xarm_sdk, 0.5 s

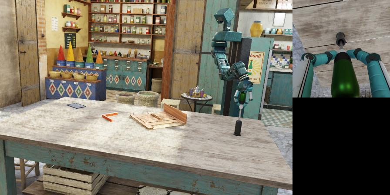R 169 611 215, 4 0 -100, 46 -89 2, 24, tips 0 -19 151, 18 11 151, -18 10 151. Base. Camera 1077 2058 605, -18 -96 -23, -98 17 5
arm.set_servo_cartesian([168.8, 610.7, 215.4, 179.1, -1.9, 27.7])
arm.set_gripper_position(137)
arm.move_thumb(0.0, -18.9, 150.8)
arm.move_index(18.3, 10.6, 150.9)
arm.move_middle(-17.7, 10.2, 150.8)
base.move(0.0, 0.0, 0.0)

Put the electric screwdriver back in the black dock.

arm.set_servo_cartesian([168.9, 610.5, 150.1, 179.1, -2.0, 27.7])
arm.set_gripper_position(50)
arm.move_thumb(2.0, 3.2, 138.8)
arm.move_index(-18.7, -7.4, 122.9)
arm.move_middle(16.2, 2.3, 129.8)
